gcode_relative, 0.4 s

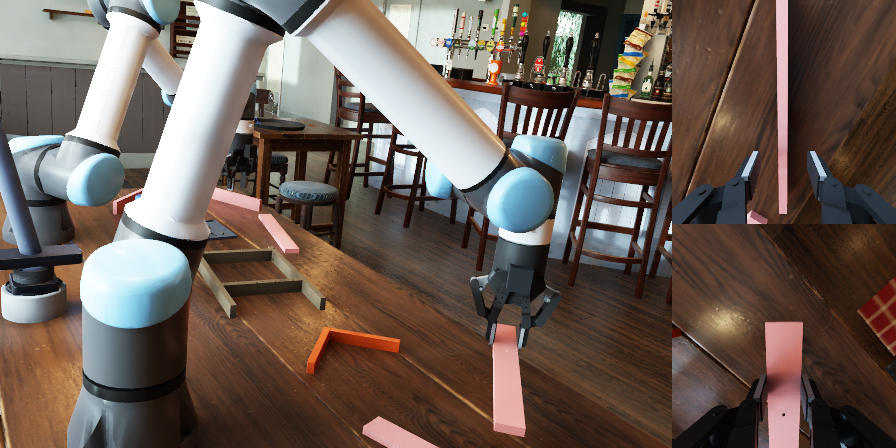R 602 -493 850, 0 0 -100, 71 -70 0, 34. L 624 615 830, 0 0 -100, 90 43 0, 50. Camera -118 -1096 1239, 52 81 -27, 85 -52 10

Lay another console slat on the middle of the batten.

T1 G91 G1 X-14.2 Y46.1 Z4.1 A0.2 B-0.2 C-16.4 S20.2
T2 G91 G1 X-0.1 Y0.1 Z0.0
